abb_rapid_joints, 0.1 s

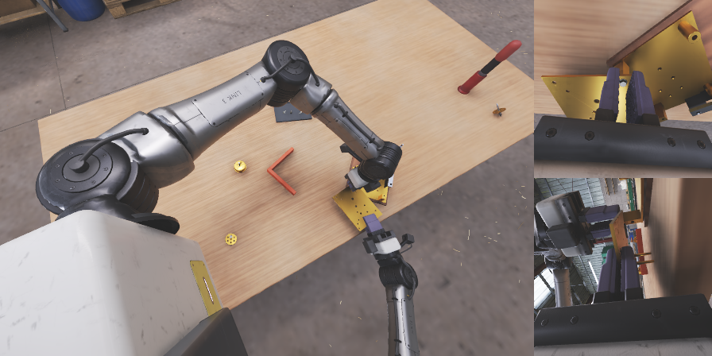R joints 37 22 -67 68 -21 41 -29, 533 11 39, 17 98 1, 0 1 -100, 3. L joints 81 25 -110 83 84 -65 -36, 557 126 55, 0 0 -100, 99 -11 0, 12. Torso joints 339. Base. Head 62 68. Camera 187 50 703, 17 33 -93, 88 -47 0
T_ROB_R: MoveAbsJ [37.5,22.2,-67.2,68.1,-21.4,40.7,-29.1], vmax, fine, tool0;
T_ROB_R: g_MoveTo 2.8;
T_ROB_L: MoveAbsJ [80.5,25.1,-110.1,82.6,84.1,-65.1,-35.8], vmax, fine, tool0;
T_ROB_L: g_MoveTo 12.2;
Set_torso [338.8];
Set_base [0.0,0.0,0.0];
Set_head [62.2,68.0];

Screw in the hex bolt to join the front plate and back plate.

T_ROB_R: MoveAbsJ [37.7,22.5,-67.3,68.9,-21.5,40.1,-28.6], vmax, fine, tool0;
T_ROB_R: g_MoveTo 0.3;
T_ROB_L: MoveAbsJ [80.6,25.3,-109.6,82.9,84.0,-65.5,-6.3], vmax, fine, tool0;
Set_torso [335.8];
